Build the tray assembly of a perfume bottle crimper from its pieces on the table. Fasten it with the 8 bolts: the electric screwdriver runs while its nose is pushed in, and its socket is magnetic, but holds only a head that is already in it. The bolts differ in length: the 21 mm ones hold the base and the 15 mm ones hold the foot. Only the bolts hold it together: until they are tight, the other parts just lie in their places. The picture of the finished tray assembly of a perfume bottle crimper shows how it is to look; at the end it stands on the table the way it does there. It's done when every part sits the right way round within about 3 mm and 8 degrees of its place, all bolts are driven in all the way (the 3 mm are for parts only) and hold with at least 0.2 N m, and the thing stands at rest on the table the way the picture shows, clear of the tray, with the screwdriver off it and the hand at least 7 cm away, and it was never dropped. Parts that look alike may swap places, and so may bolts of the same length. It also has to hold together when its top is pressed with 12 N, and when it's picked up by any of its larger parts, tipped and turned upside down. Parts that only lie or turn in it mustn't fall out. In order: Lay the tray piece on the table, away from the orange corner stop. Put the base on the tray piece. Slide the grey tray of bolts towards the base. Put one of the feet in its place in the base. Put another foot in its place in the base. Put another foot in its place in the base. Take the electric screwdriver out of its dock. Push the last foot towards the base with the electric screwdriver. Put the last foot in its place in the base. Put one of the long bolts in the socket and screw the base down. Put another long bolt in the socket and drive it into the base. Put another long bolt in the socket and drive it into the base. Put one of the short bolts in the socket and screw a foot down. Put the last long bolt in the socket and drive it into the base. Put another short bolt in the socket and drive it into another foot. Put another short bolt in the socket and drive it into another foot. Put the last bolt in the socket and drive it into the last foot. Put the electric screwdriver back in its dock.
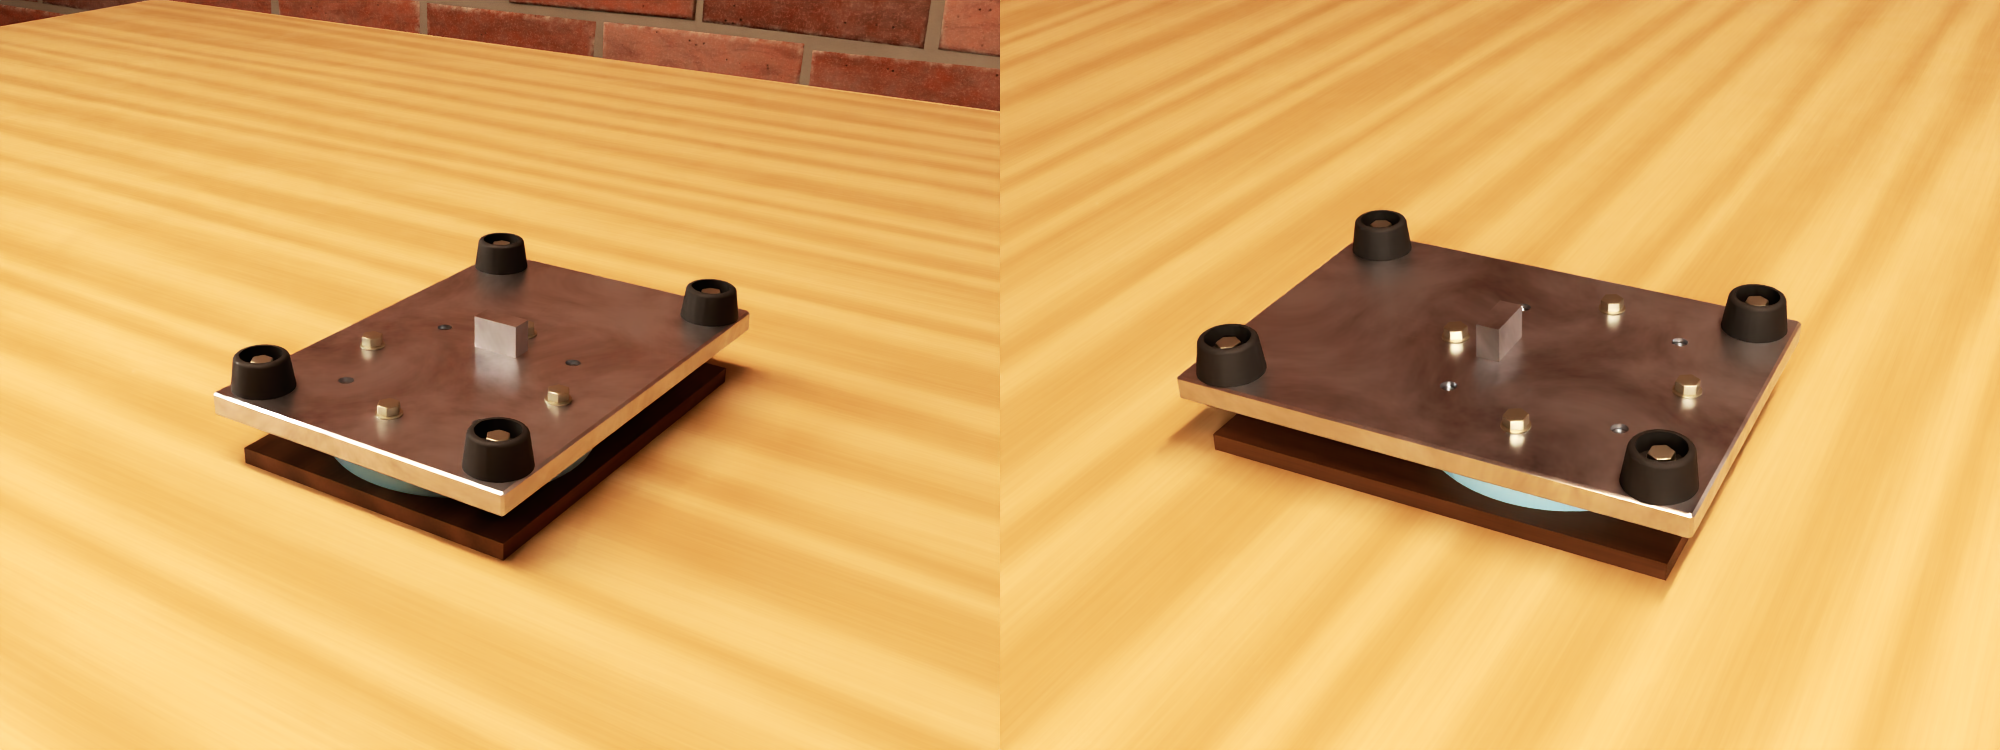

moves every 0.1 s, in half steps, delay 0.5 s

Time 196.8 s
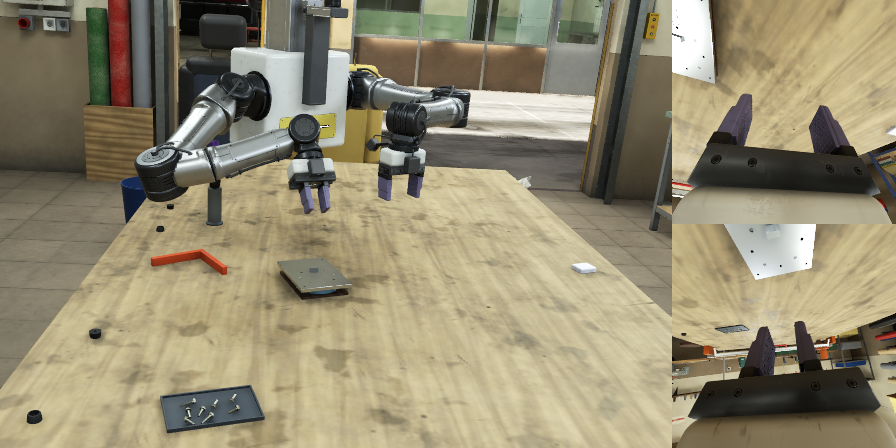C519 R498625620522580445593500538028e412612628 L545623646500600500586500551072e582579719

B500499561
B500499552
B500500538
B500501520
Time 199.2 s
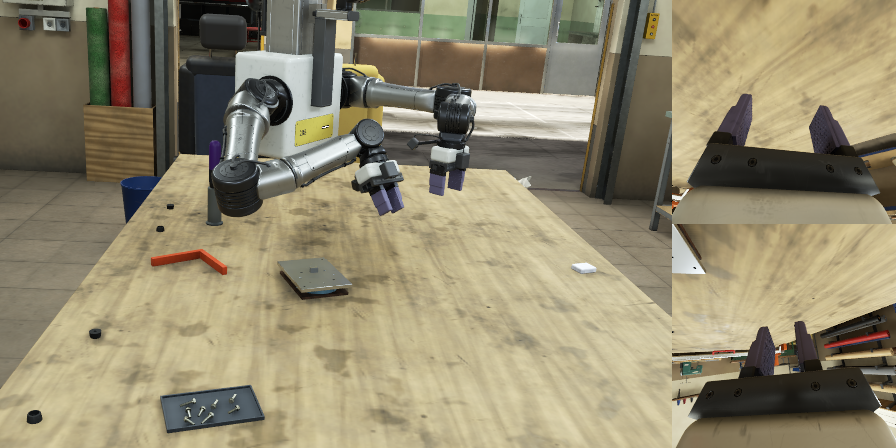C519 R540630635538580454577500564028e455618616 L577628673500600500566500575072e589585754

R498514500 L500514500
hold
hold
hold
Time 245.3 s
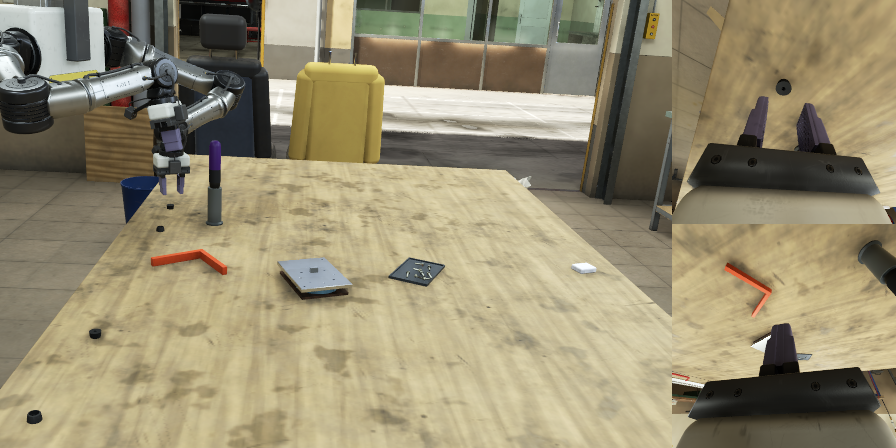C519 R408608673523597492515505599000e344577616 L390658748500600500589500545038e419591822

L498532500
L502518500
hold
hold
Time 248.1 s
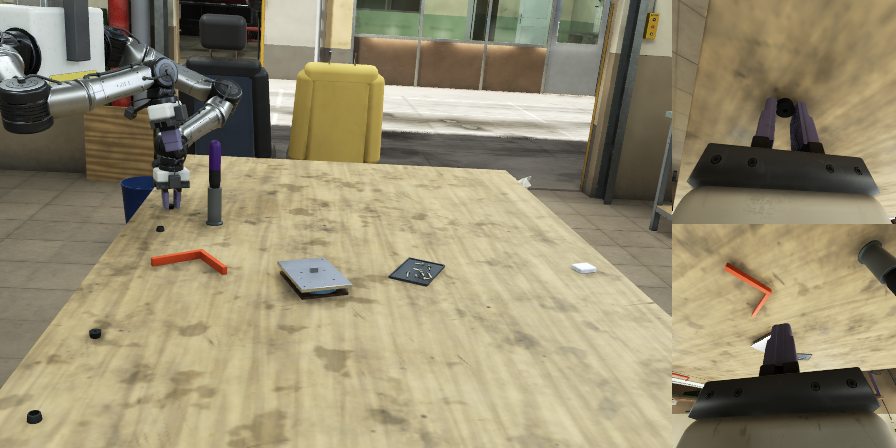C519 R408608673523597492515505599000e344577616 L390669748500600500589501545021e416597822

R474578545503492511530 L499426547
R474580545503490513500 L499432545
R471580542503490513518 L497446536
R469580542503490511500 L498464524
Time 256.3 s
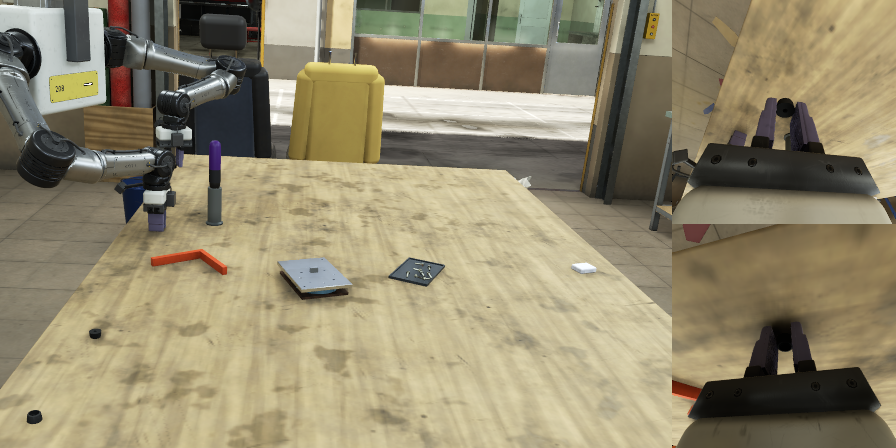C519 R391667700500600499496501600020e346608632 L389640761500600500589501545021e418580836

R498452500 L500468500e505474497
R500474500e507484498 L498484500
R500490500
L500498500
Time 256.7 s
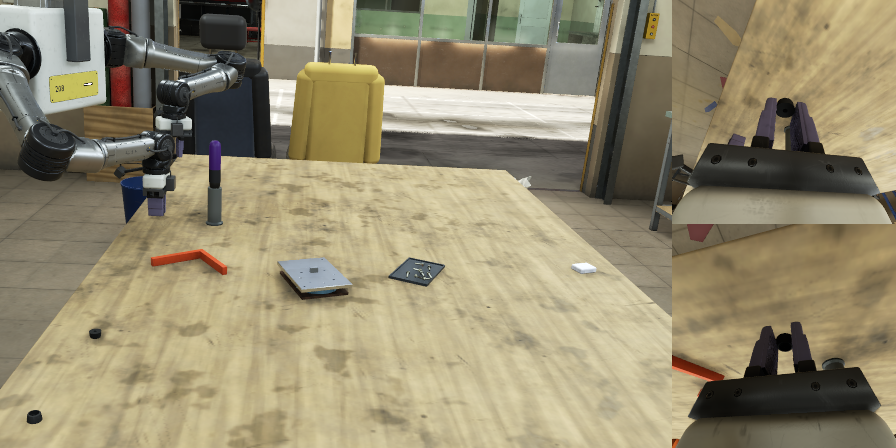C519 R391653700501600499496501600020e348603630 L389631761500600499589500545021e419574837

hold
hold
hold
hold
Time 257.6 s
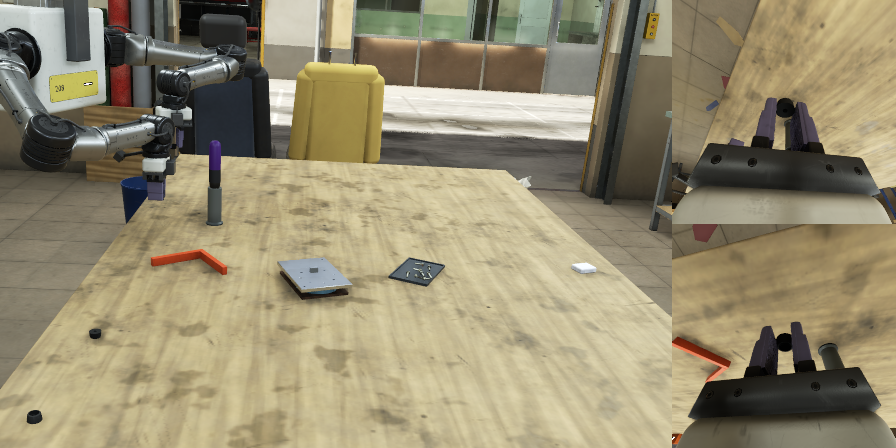C519 R391647699500600499496501600020e350599629 L389626761500600500589501545021e419570837

B539516474
B545519471
B550522467
B554525464
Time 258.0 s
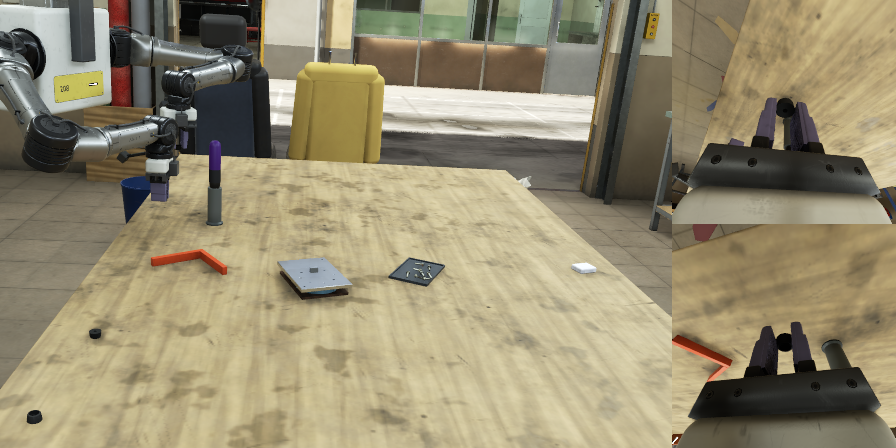C519 R396647697500600499499501600020e353599628 L396626758500600500591501542021e429570833

B557529461
B559533459
B560536458
B561538457
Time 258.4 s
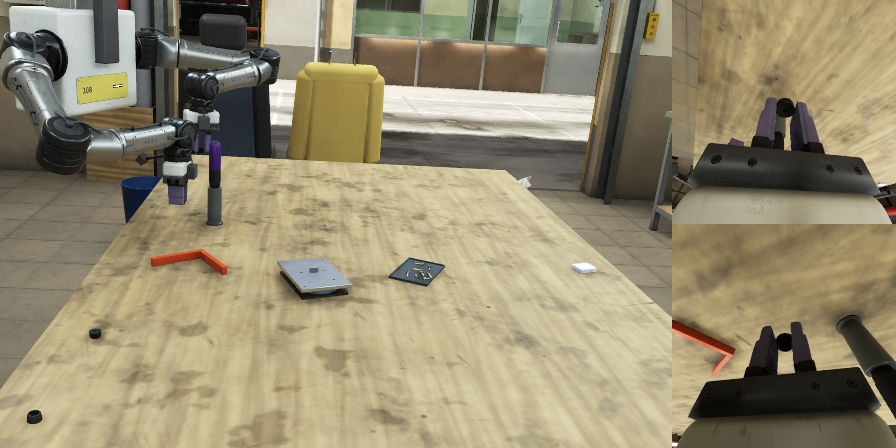C519 R411647691500600499508501600020e362599625 L416626752500600500594501534021e455570823

B561540456
B559542456
B556544458
B553544459
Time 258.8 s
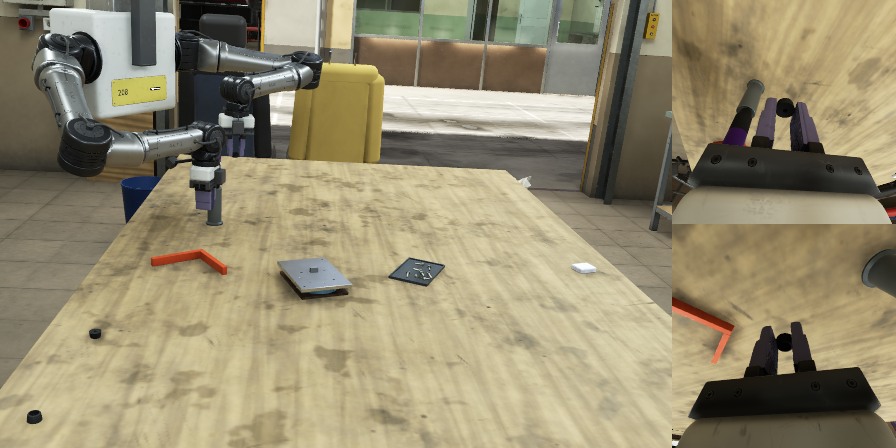C519 R431647683500600499520501598020e375599623 L444626743500600500597501523021e491570809

B549543460
B544541463
B540539466
B535536469
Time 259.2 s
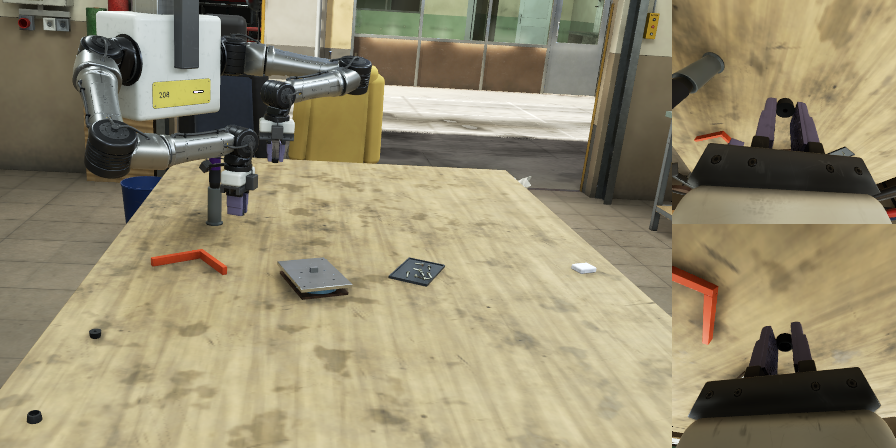C519 R452646675500600499532501595020e388599624 L472626733499600500599501510021e527570793

B529532473
B524528477
B519523482
B514517487
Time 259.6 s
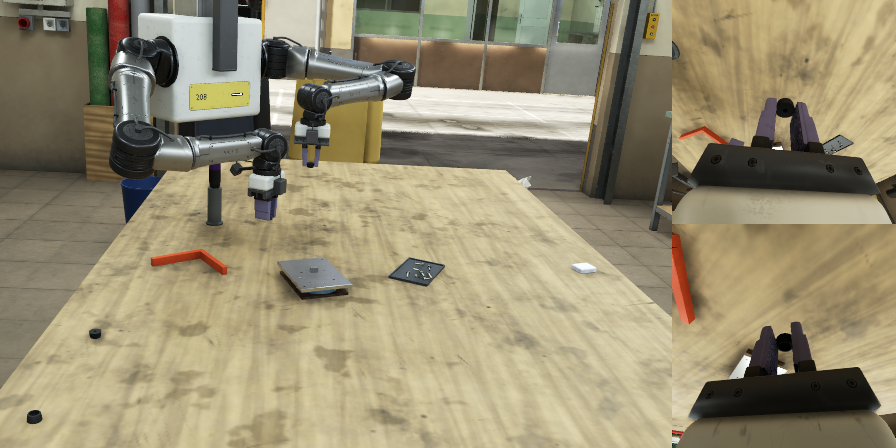C519 R469647670500600499542501591020e400599625 L496626725499600500600501499021e557570778

B509511492
B504505496
hold
hold
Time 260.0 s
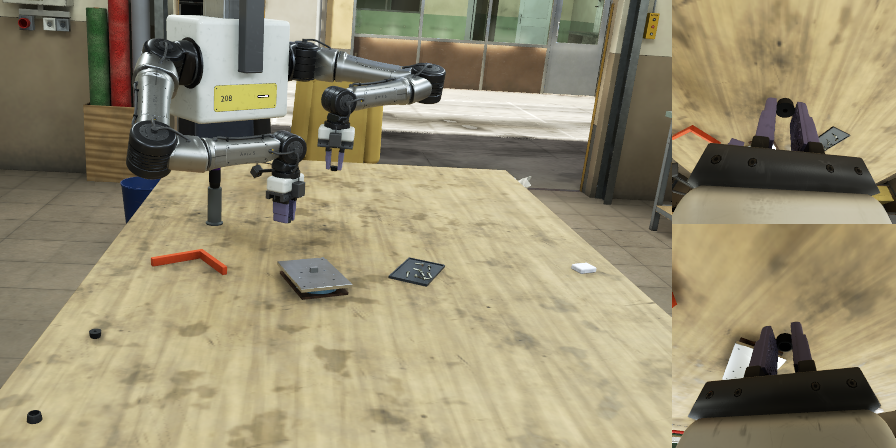C519 R479647667500600499549501587020e407599628 L509626720499600500600501492021e574570769

hold
hold
hold
hold
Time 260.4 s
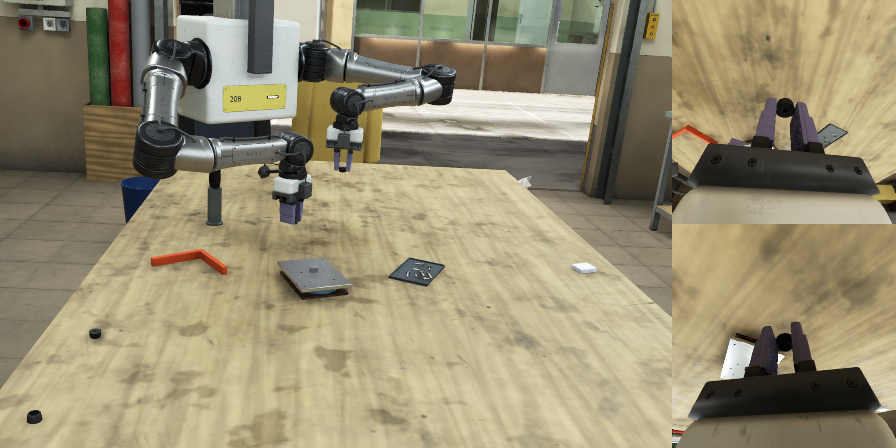C519 R481647666500600499550501587020e409599628 L512626719499600500600501490021e578570767

hold
hold
hold
hold
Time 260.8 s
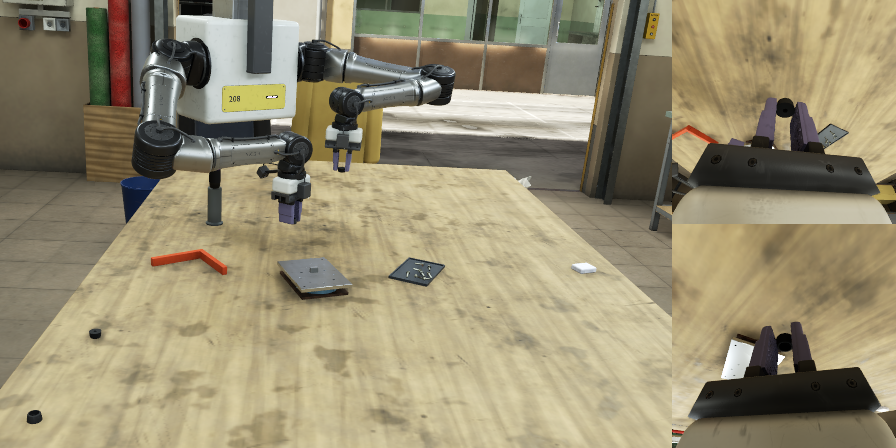C519 R481647666500600499550501587020e408599628 L512626719499600500600501490021e578570767

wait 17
R500500498
R502500490500502500500
R503500480
R506500460500506500500
R511502441500508500500
R513502423500510500500
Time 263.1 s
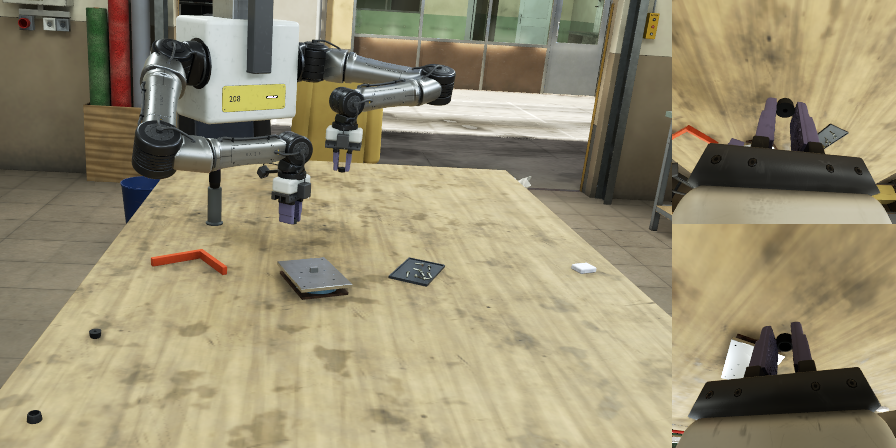C519 R481647666500600499550501587020e408599628 L512626719499600500600501490021e578570767

R516504411500512500500
R515504405500514500500
R516504403498514500500
R516504403498514500500
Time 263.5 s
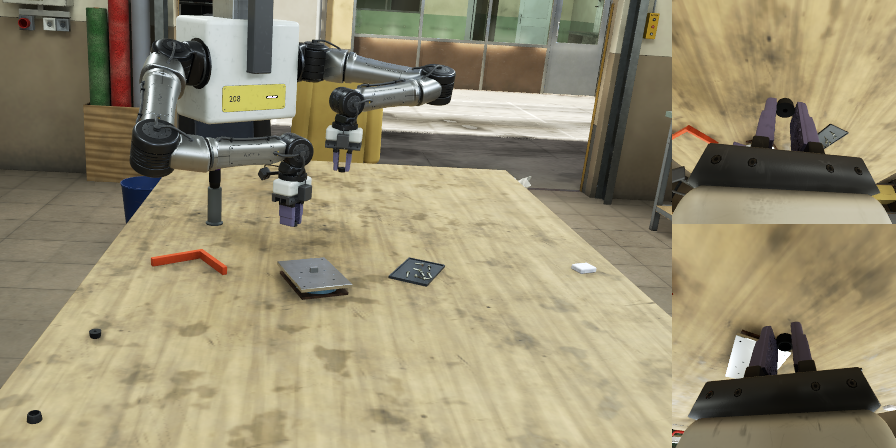C519 R482647658500600500553501585020e407597627 L512626719499600500600501490021e578570767

R516504403498514500500
R515506405498514500500
R515508407500512500500
R517508407500512500500
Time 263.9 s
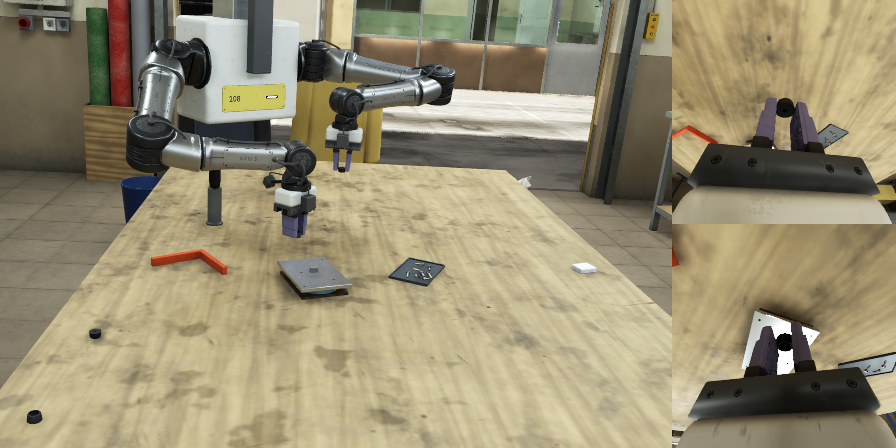C519 R485648639499600500561501579020e405595626 L512626719499600500600501490021e578570767

R514510409498514500500
R512520427498510500500
R508532451498506500500
R505534479
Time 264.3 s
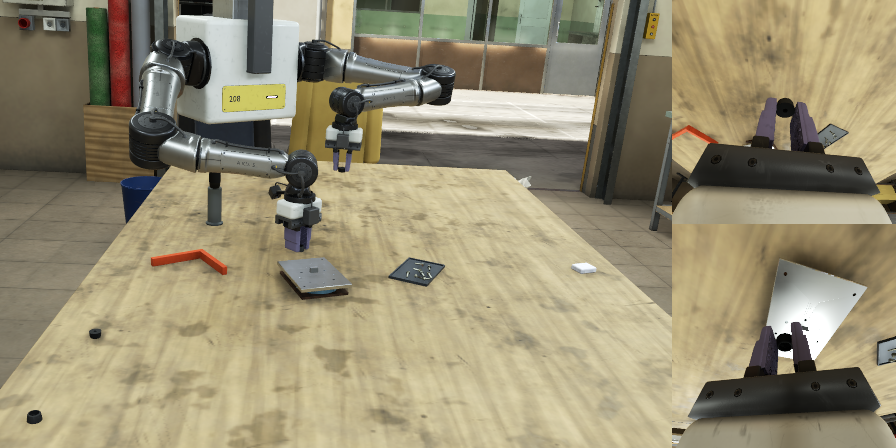C519 R488649618499600500569501573020e408593626 L512626719499600500600500490021e578570767

R501528496
R502514500
hold
hold
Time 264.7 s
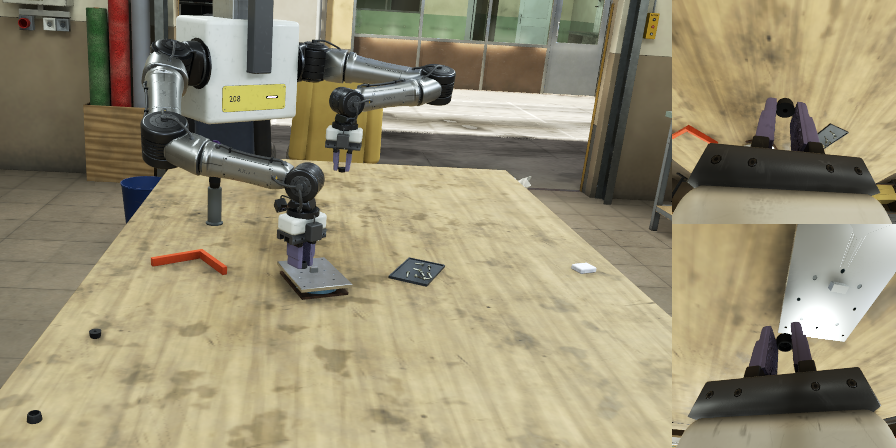C519 R491653603499600500574501567020e415593627 L512626719500600500600500490021e578570767

hold
hold
hold
hold
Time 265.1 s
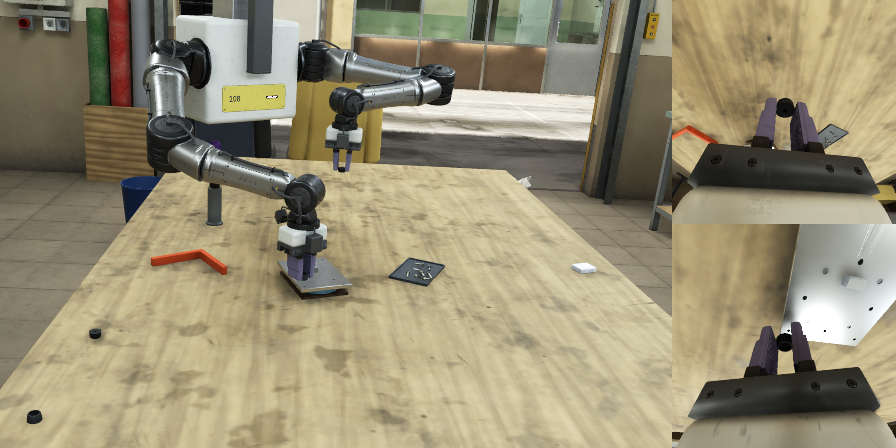C519 R491657602499600499574501567020e416595628 L512626719499600500600501490021e578570767

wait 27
R500502500
R502508500500502500500
R506514501
R508518502
R506518501
R501514502
hold
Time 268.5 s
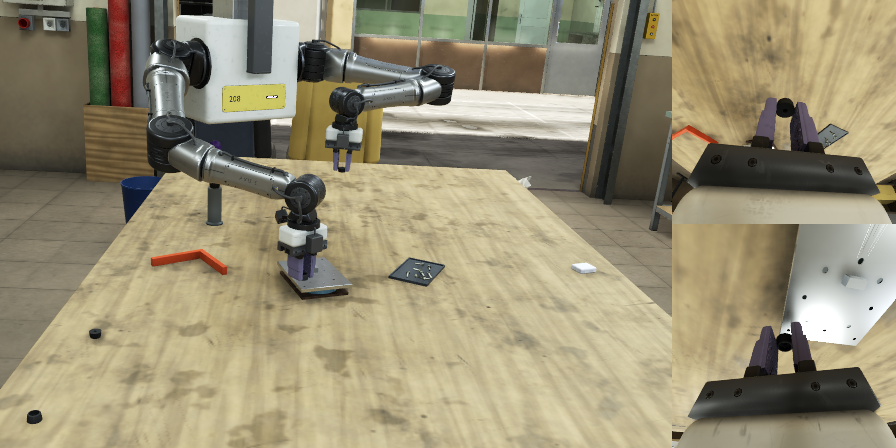C519 R491657602499600499574501567020e416595628 L512626719499600500600501490021e578570767

R500502500
hold
hold
hold
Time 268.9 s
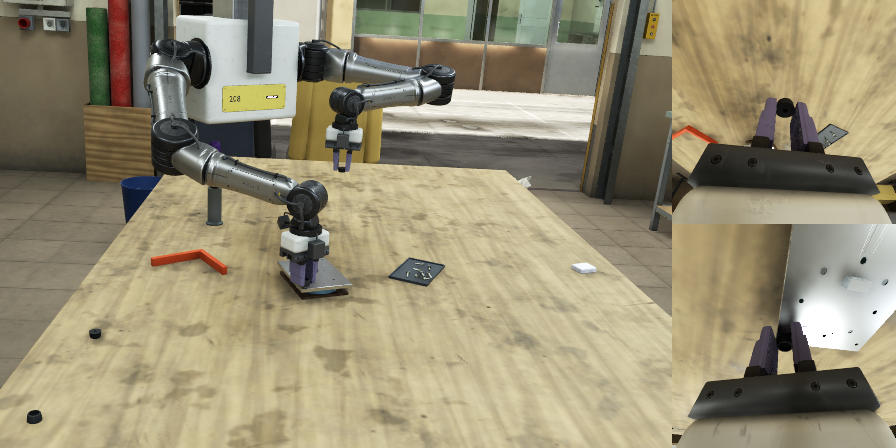C519 R492661602499600499575501567020e418597629 L512626719499600500600501490021e578570767

hold
hold
hold
hold
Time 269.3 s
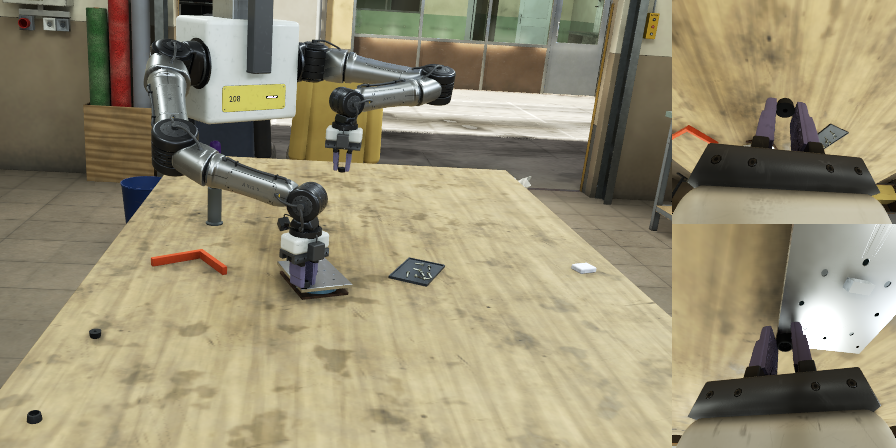C519 R492661602499600499575501567020e418597629 L512626719499600500600501490021e578570767

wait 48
R500500500500500500514 L503502497501498504500
R500500500500500500511 L506506491503490513500
R500496500 L512512484504482526500
R500488500 L519518474507472539500
R500476500 L523520466509464548500
R500462500 L526520463508460549500
R500456500 L526520461510460550500
R500464500 L526520461510460550500
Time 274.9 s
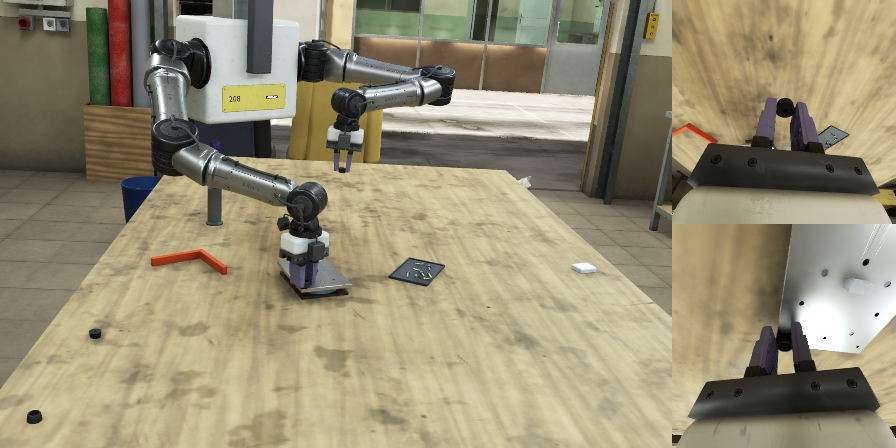C519 R492661602499600499575501567020e418597629 L513627718493600501600507495021e579572771

R501476504504502501500 L526518463512460550500
R502486515509508506504 L527518466513458548500
R507488531517518513503e528490503 L528518464515458547500
R511482548530528520500 L530516462515458547500
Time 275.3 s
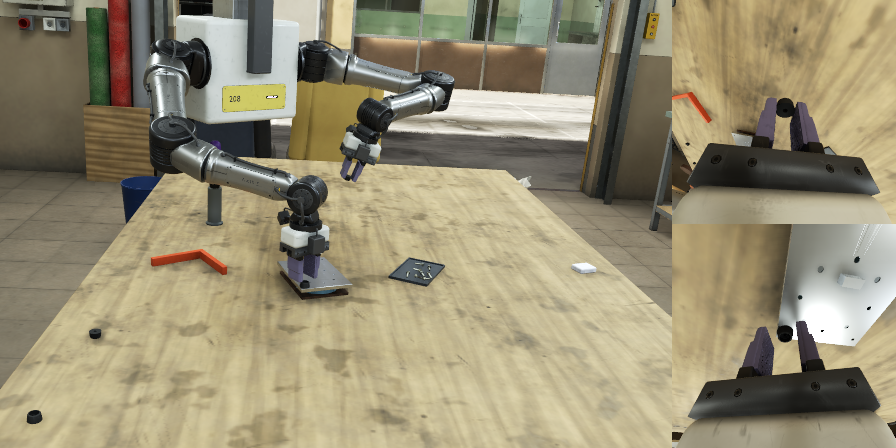C519 R492655602499600499575501567031e416594628 L518631710460591501589539522021e579578780

R516474560537534524500 L530514460516458545500
R519472564541538525500 L530516462518456546500
R520472569544538523500 L528516464519458546500
R522470569547538520500 L528518462519458546500e485536501
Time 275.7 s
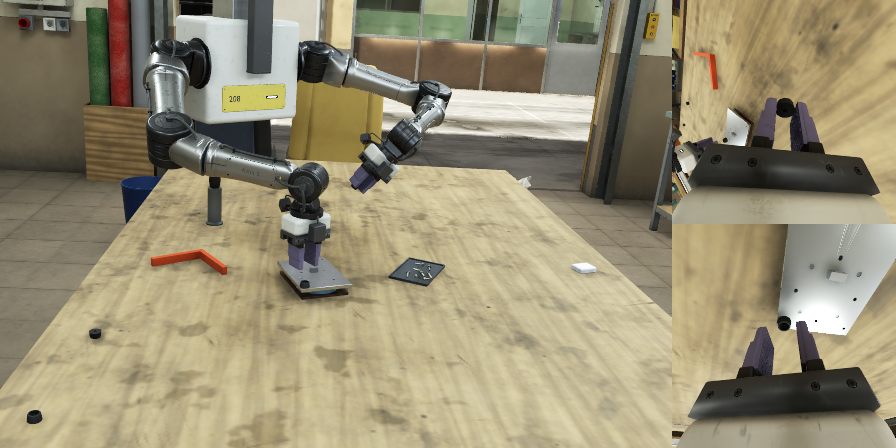C519 R493650605497600504577500564031e419592627 L523635702430571492559563550021e577587784

R522468567548538516500 L526514461518456544500e483542504
R523468565549540512500 L521506466520456544500e475556517
R522470567549540508500 L507494473520456544500e468564529
R524470568549538504500 L489478479520458544500e465562541
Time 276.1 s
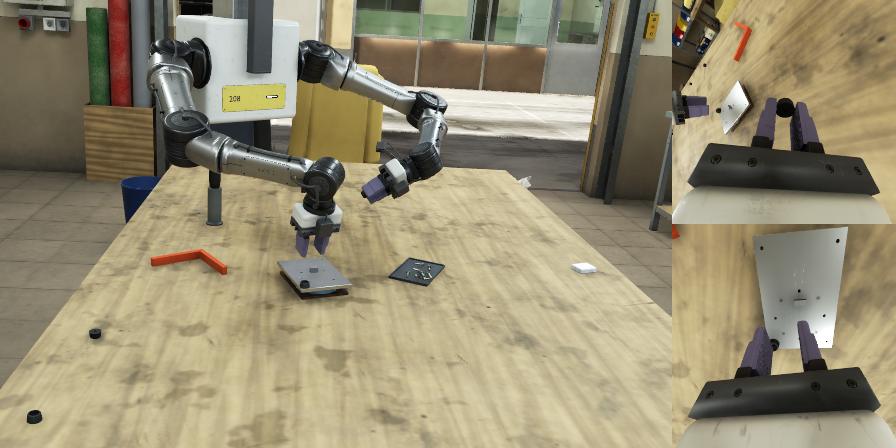C519 R497645617485593533591500541034e428593631 L530638694415546475517569571021e574596784

R527468566549538500500 L480466483520458544500e463556549
R528466563550538498500 L475460485522456545500e463552551
R528464563549540494500 L474458489520456544500e463546551
R526464560548540489500 L473460491520456544500e467536543
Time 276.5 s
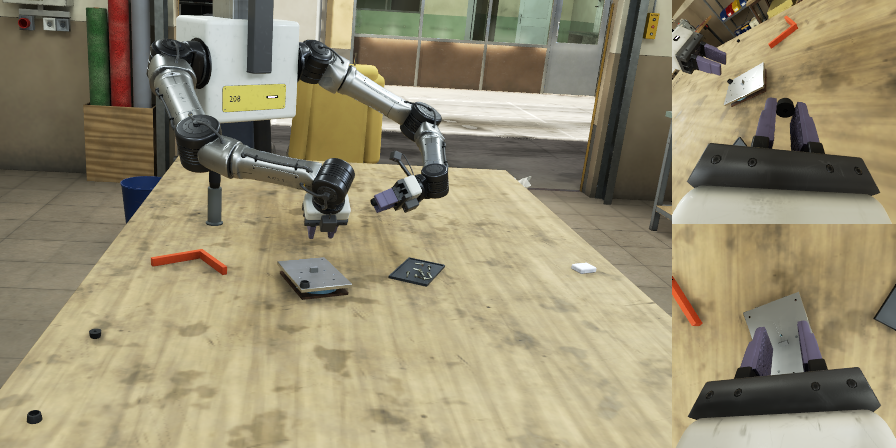C519 R502638630491574567599500513034e431598634 L535640686415523453472555578021e569607787

R525466558548540487500 L477464492519460540500e475526533
R527466556547538485500 L483472492514470528500
R525470547539534483500 L489482493508482518500
R520478534528526486500e472540528 L494492492
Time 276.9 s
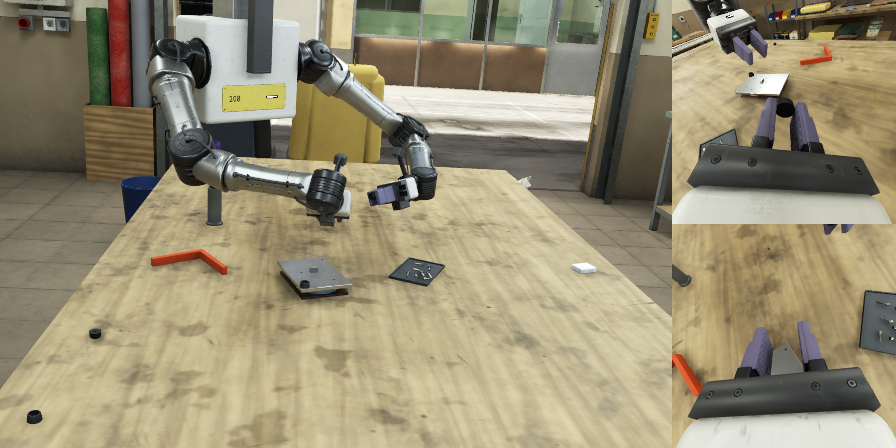C519 R507631644513546588599500486034e425608637 L531633682429507430434528570021e562617797

R513488522516516492500 L491500485
R509494515507508496500 L487500476
R510498519 L486500474
R517502531 L490500481
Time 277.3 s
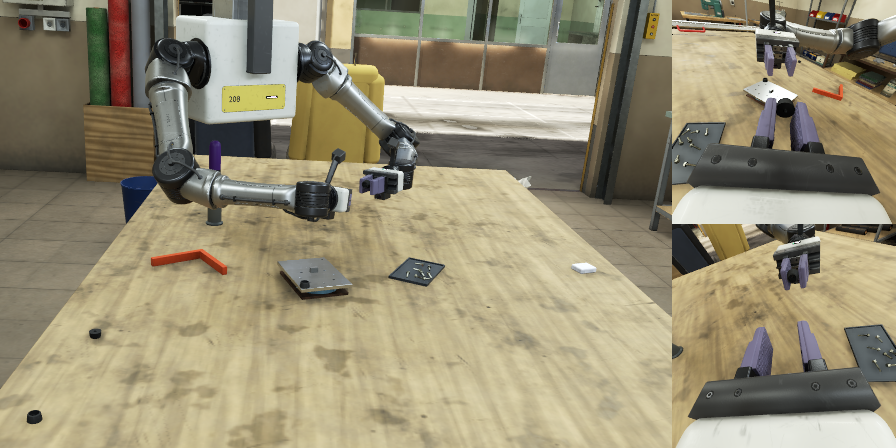C519 R513624656541513590591500459034e416621643 L527626681448500415415501552021e559620802

R523502541 L494500490
R524500543 L499500498
R520500536
R515500524
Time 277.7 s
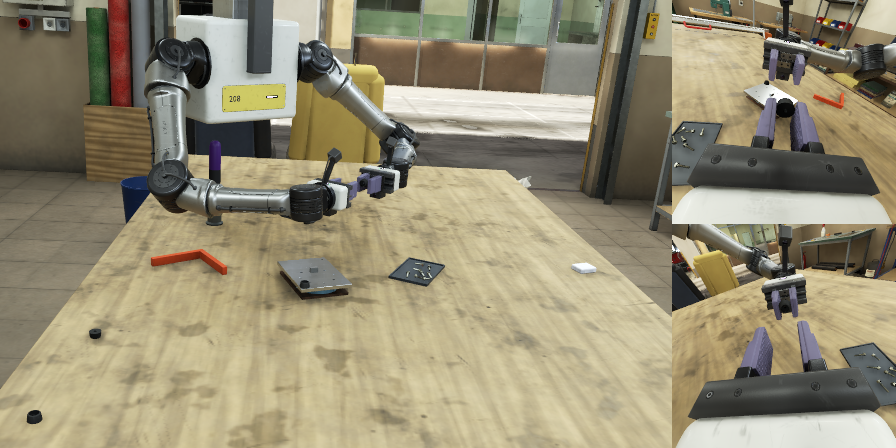C519 R515622661551501586586500449034e414625646 L525625677449500414414499551021e559621798

R509500513
R505500505
hold
hold
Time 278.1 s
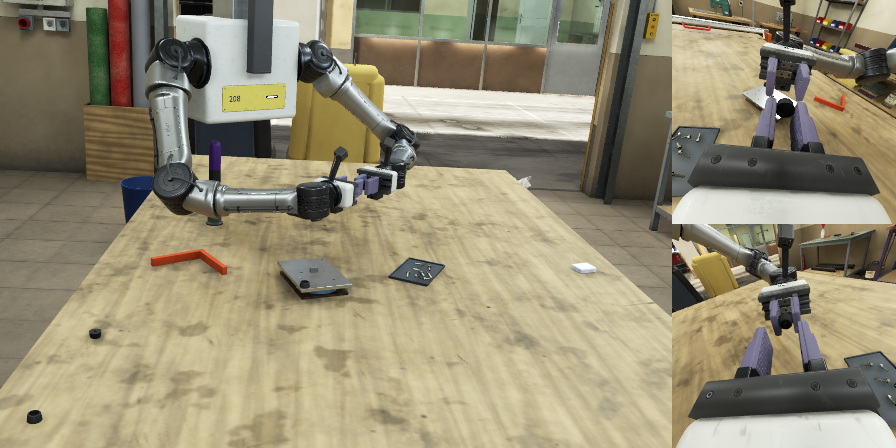C519 R520622669551501586586500449034e417627649 L524625675449500414414499551021e559621796

hold
hold
hold
hold
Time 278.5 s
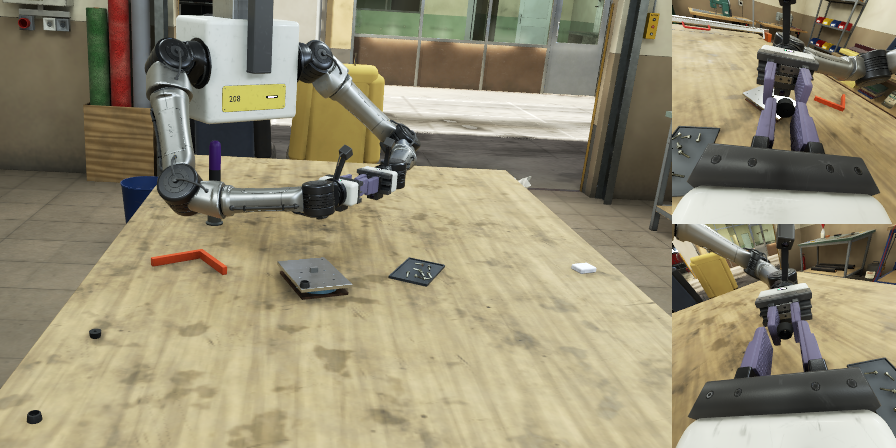C519 R522622671551501586586500449034e419627650 L524625675449500414414499551021e559621796

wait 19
R501500504
R502500507
R504500509
R504500509
R505500512
R505502512
R506502510
R504500509
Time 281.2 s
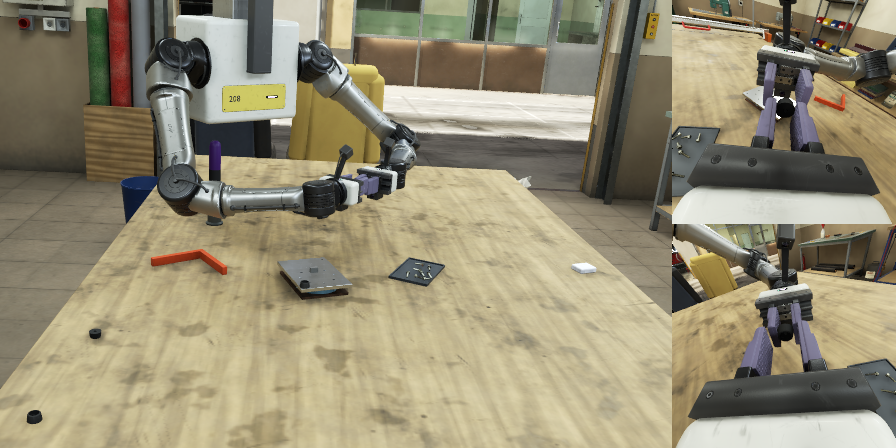C519 R522622672551501586586500449034e419627650 L524625675449500414414499551021e559621796

R504500507
R504500507e503496497
R500500498e500500500
hold
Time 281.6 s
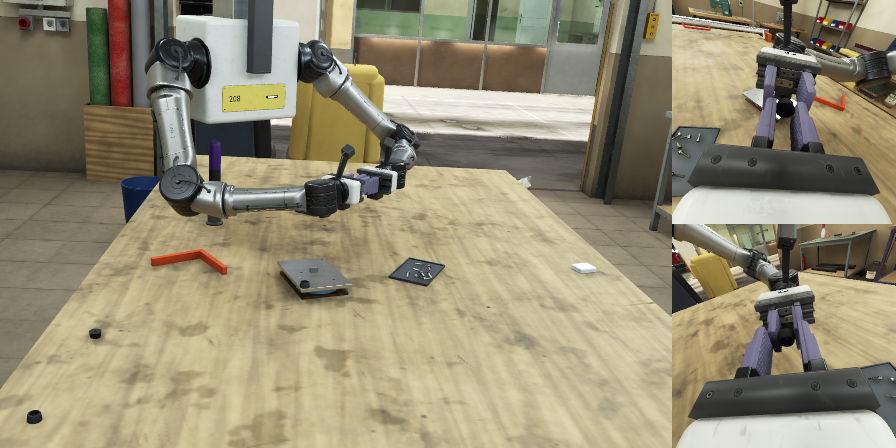C519 R523622675551501586586500449034e420628651 L524625675449500414414499551021e559621796

hold
hold
hold
L500500500
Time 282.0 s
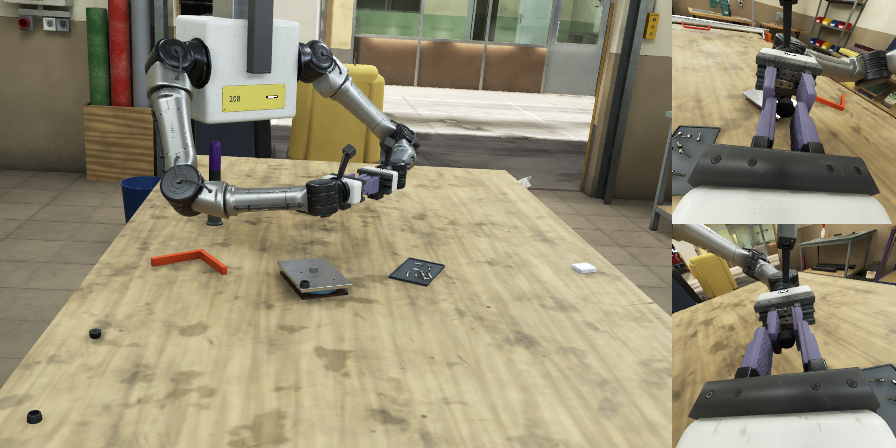C519 R524622675550501586586500450034e420628651 L524625675449500414414499551021e559621797

R500500500500500500466
hold
hold
hold
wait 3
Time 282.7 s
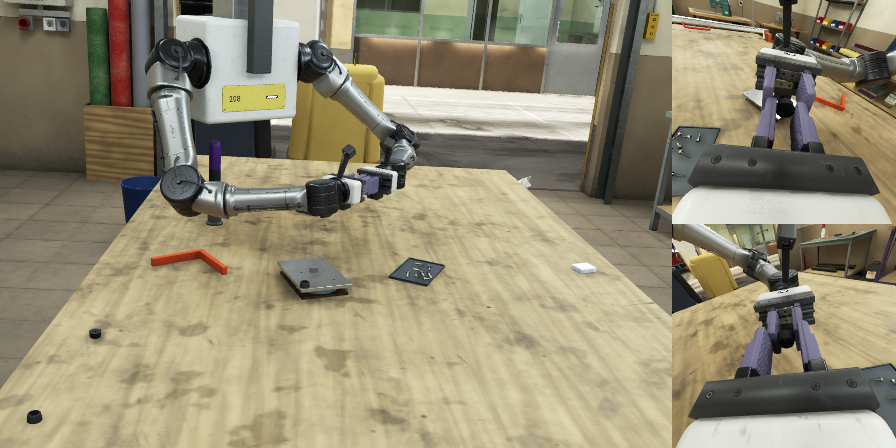C519 R523622675550501586586500450034e420628651 L524625675449500414414499551021e559621797

hold
hold
hold
hold
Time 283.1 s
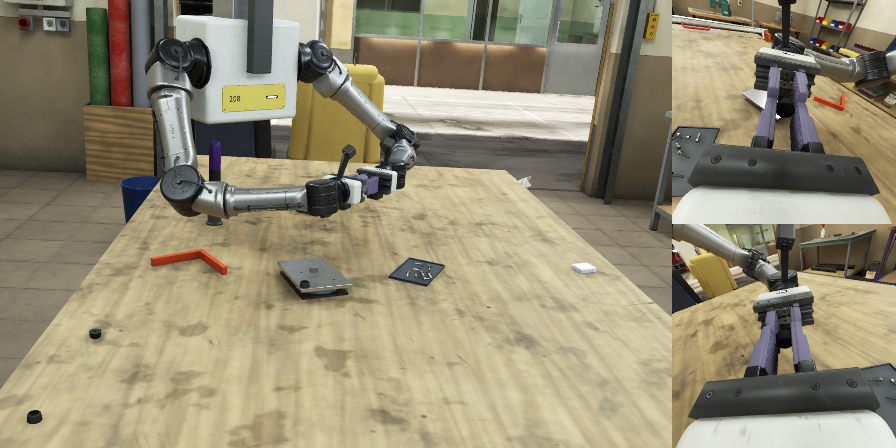C519 R524622675551501586586500449020e420628651 L523625675449500414414499551021e559621797

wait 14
L502500500500500500514
hold
hold
hold
hold
hold
L501500502
L506500510
R499500496 L515500524
R494500490 L523500541
R491500487 L528500552
